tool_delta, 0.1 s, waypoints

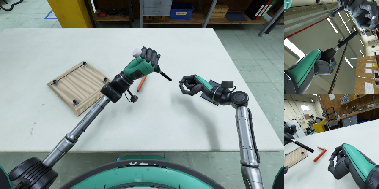R 169 448 328, -83 55 8, 4 -8 100, 0, tips 18 40 106, 20 52 108, 6 45 63, -10 43 56, -22 42 51. L 42 287 383, 35 -21 91, -74 53 41, 0, tips 35 -64 102, 20 -38 67, 5 -36 67, -9 -33 62, -22 -32 60. Base. Head 0 52. Camera 562, 0 84 54, 100 0 0

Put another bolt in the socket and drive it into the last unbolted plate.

R508500502500497501500t500505497i501494497m500500500r500499501l500500500 L518493503501501500500t500498500i501493489m500492494r499491494l500490489 B500499500 E500500
